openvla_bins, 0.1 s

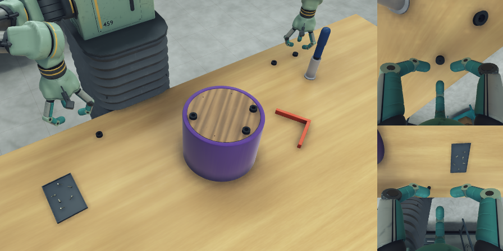R -317 -31 930, 0 65 76, -100 1 -1, 44, tips 0 -30 132, 26 15 132, -26 15 132. L 478 -352 1517, 0 65 76, -98 14 -12, 43, tips 0 30 133, 26 -15 132, -25 -15 132. Base. Camera 973, 0 -65 -76

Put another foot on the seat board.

128 128 128 128 128 128 79 128 128 128 128 128 128 128 128 128 128 132 133 128 128 128 78 128 128 128 128 128 128 128 128 128 128 128 128
